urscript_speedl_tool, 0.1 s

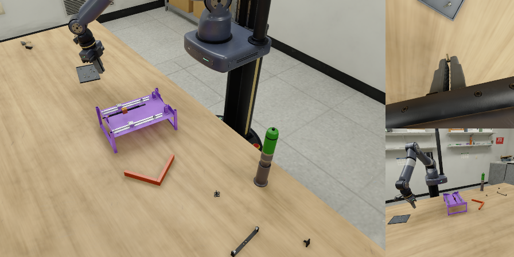R -410 764 1233, 22 97 2, 34 -10 93, 6. Base. Camera 842, 1 67 74, 100 -1 0

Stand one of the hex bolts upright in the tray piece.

speedl(in_tool([-0.224, -0.076, -0.002, -0.22, -0.29, -0.56]), a=5)
rq_move(255)
set_base([0.000, 0.000, 0.00])
